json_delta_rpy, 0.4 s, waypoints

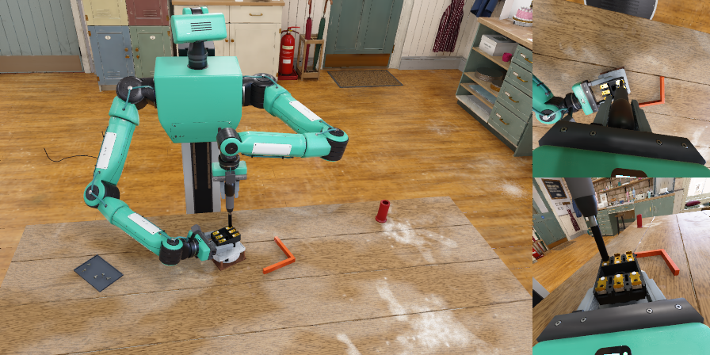R 522 56 83, -42 87 -26, 90 44 0, 66. L 483 80 260, 0 1 -100, 0 100 1, 34. Base. Camera 1636 -33 1166, -80 16 -58, 16 99 5

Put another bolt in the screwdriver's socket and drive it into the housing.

{"right": {"position": {"x": 0.3, "y": 0.0, "z": 0.1}, "rotation": {"roll": 0.1, "pitch": -0.1, "yaw": 0.1}, "grip": 0.51}, "left": {"position": {"x": 0.0, "y": -0.6, "z": 33.6}, "rotation": {"roll": -0.1, "pitch": 0.0, "yaw": -0.1}, "grip": 0.23}}
